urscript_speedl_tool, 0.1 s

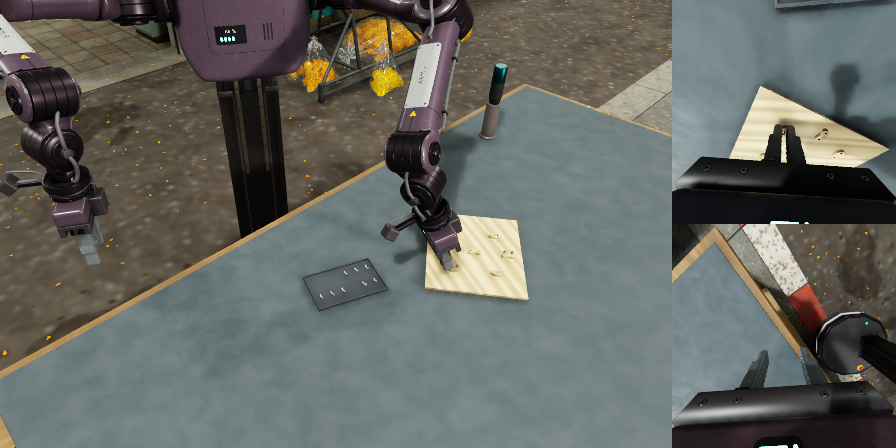R -426 616 686, 0 100 0, -23 0 97, 44. L 218 740 778, 32 95 6, -24 2 97, 6. Base. Camera 772, 0 64 77, 100 1 0

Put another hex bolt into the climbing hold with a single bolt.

speedl(in_tool([0.000, 0.000, 0.000, 0.00, 0.00, 0.00]), a=5) # right
rq_move(153) # right
speedl(in_tool([0.006, 0.007, 0.016, 0.00, 0.00, 0.00]), a=5) # left
rq_move(255) # left
set_base([0.000, 0.000, 0.00])
